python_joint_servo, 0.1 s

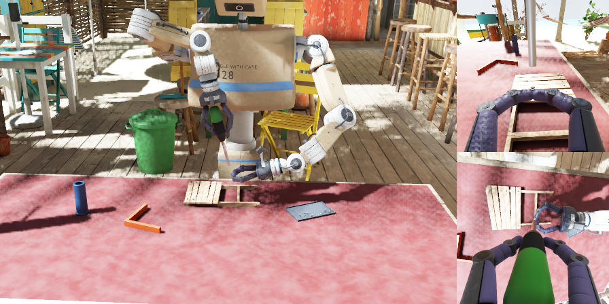R joints 117 13 -108 109 -58 19 99, 346 -64 268, 0 21 -98, 0 98 21, 28, tips 0 -22 146, 0 22 146. L joints 33 23 -60 73 -41 24 109, 350 -25 96, 1 -97 -24, -100 -1 0, 0, tips 0 6 130, 0 -6 130. Torso joints 540. Base. Camera 1936 49 828, -93 -5 -37, -5 100 0
right.servo_j([2.042, 0.235, -1.878, 1.904, -1.019, 0.330, 1.734])
right.gripper.move(0.028)
right.move_thumb(0.000, -0.022, 0.146)
right.move_index(0.000, 0.022, 0.146)
left.servo_j([0.581, 0.398, -1.048, 1.273, -0.711, 0.416, 1.904])
left.gripper.move(0.000)
left.move_thumb(0.000, 0.006, 0.130)
left.move_index(0.000, -0.006, 0.130)
torso.move(0.540)
base.move(0.000, 0.000, 0.000)

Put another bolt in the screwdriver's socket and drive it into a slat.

right.servo_j([2.009, 0.217, -1.892, 1.887, -1.010, 0.299, 1.725])
right.gripper.move(0.013)
right.move_thumb(0.000, 0.005, 0.133)
right.move_index(0.000, -0.017, 0.126)
left.move_thumb(0.000, 0.004, 0.128)
left.move_index(0.000, -0.001, 0.127)
